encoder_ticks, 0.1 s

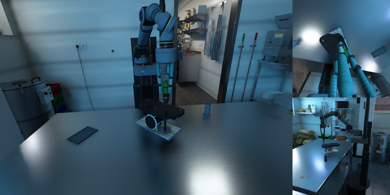R joints 12 -28 37 78 -22 78 -69, 620 84 281, -1 0 -100, 89 -46 -1, 35. Torso joints 813. Base. Camera 1292 -33 512, -93 2 -37, 4 100 -5
2183,1731,2465,2931,1797,2937,1268,35,813,0,0,2048

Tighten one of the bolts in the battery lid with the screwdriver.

2179,1737,2459,2922,1788,2960,1258,0,813,0,0,2048
